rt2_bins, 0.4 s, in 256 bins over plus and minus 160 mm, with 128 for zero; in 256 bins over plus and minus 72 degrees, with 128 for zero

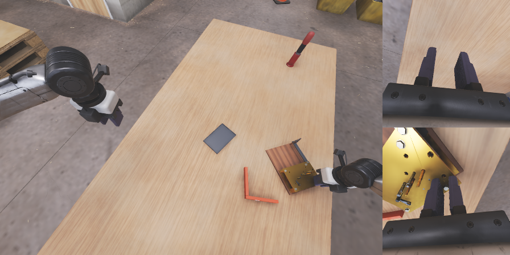R 335 -524 57, 0 0 -100, -19 -98 0, 12. L 451 250 319, 0 1 -100, -12 -99 -1, 32. Base. Head 2 62. Camera 224 2 704, 47 2 -88, 3 -100 0

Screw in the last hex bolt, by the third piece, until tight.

0 128 128 128 128 128 141 227 128 128 128 128 128 128 168 128 128 128 128 128
